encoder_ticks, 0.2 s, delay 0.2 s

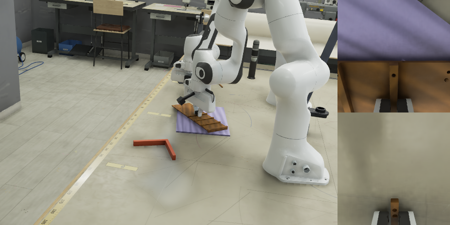R joints 18 28 -10 140 22 14 84, 528 -328 13, 0 0 -100, -99 11 0, 11. L joints 33 27 8 135 -13 18 95, 423 21 28, 0 1 -100, 67 -74 -1, 7. Camera 202 1715 701, 19 -91 -37, -97 -23 7
2254,2366,1929,3636,2296,2204,3000,11,2425,2360,2139,3589,1900,2253,3128,7

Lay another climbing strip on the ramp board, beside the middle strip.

2254,2366,1929,3636,2296,2204,3000,0,2424,2360,2139,3590,1900,2252,3127,21
